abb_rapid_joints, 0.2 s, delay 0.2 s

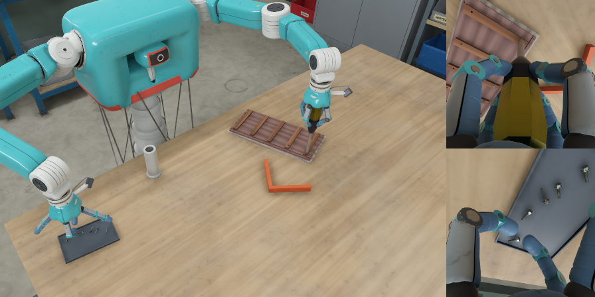R joints 48 87 -59 100 -90 72 -126, 418 -487 30, 0 0 -100, 87 -49 0, 12, tips 0 -13 111, 96 0 109, 0 12 111, -96 0 109. L joints 93 36 -79 42 -82 90 30, 634 244 154, 1 0 -100, 100 8 1, 26, tips 0 21 120, 21 0 121, 0 -19 120, -19 0 120. Torso joints 363. Base. Camera 1157 -585 903, -55 48 -68, 66 75 0
T_ROB_R: MoveAbsJ [48.0,87.2,-59.3,100.0,-90.4,72.3,-126.0], vmax, fine, tool0;
T_ROB_R: g_MoveTo 11.8;
T_ROB_R: Set_thumb [0.0,-12.7,110.9];
T_ROB_R: Set_index [96.1,0.0,108.7];
T_ROB_R: Set_middle [0.0,12.5,111.0];
T_ROB_R: Set_ring [-95.8,0.0,108.9];
T_ROB_L: MoveAbsJ [93.0,36.0,-78.9,42.1,-82.4,89.9,29.7], vmax, fine, tool0;
T_ROB_L: g_MoveTo 26.2;
T_ROB_L: Set_thumb [0.0,21.1,120.3];
T_ROB_L: Set_index [21.0,0.0,121.3];
T_ROB_L: Set_middle [0.0,-18.5,120.2];
T_ROB_L: Set_ring [-18.7,0.0,120.3];
Set_torso [362.5];
Set_base [0.0,0.0,0.0];

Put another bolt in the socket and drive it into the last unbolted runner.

T_ROB_R: MoveAbsJ [48.1,87.1,-59.3,99.9,-90.4,72.4,-126.0], vmax, fine, tool0;
T_ROB_R: g_MoveTo 12.2;
T_ROB_R: Set_thumb [0.0,-13.1,110.4];
T_ROB_R: Set_index [96.2,0.0,108.7];
T_ROB_R: Set_middle [0.0,13.1,110.9];
T_ROB_R: Set_ring [-96.0,0.0,108.6];
T_ROB_L: MoveAbsJ [92.5,35.6,-79.0,41.5,-82.4,89.6,29.3], vmax, fine, tool0;
T_ROB_L: g_MoveTo 11.6;
T_ROB_L: Set_thumb [1.0,-3.7,104.4];
T_ROB_L: Set_index [-18.0,5.0,91.3];
T_ROB_L: Set_middle [3.0,13.5,96.2];
T_ROB_L: Set_ring [16.3,5.0,93.4];
